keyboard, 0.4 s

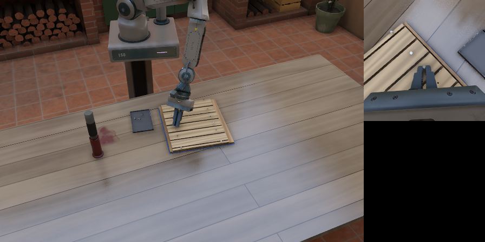R -30 1058 1173, -21 87 -44, -90 0 43, 6. Base. Camera 1097, 0 66 75, 100 0 0

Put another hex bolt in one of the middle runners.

> f3 s1 x3
